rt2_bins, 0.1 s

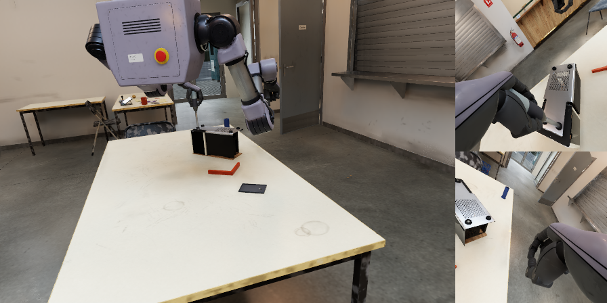R 482 -329 312, 0 0 -100, 100 0 0, 0, tips 15 41 108, 21 50 109, 5 44 69, -12 41 61, -27 38 56. L 665 107 307, 2 -3 -100, -38 93 -3, 25, tips 14 -18 124, 21 -58 126, 5 -58 125, -12 -43 55, -28 -40 51. Base. Camera -965 -441 591, 92 21 -33, 20 -98 -7

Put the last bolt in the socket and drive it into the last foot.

0 128 128 128 128 128 128 255 128 128 128 128 128 128 128 128 128 128 128 128 128 128 128 128 128 127 128 128 128 228 128 128 128 128 128 128 128 128 128 128 128 128 128 128 128 128 128 128
